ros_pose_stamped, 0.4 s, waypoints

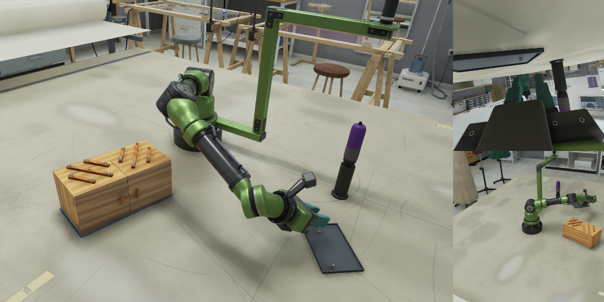R 212 501 813, -75 46 -48, -52 -85 0, 26. Camera 879 607 1348, -75 -42 -51, -52 85 6
pose: {position: {x: 0.2123, y: 0.5008, z: 0.8133}, orientation: {x: -0.829, y: 0.233, z: 0.489, w: 0.138}}
gripper: {position: 0.0258}

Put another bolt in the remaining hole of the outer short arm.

pose: {position: {x: 0.2152, y: 0.5083, z: 0.7959}, orientation: {x: -0.820, y: 0.232, z: 0.503, w: 0.145}}
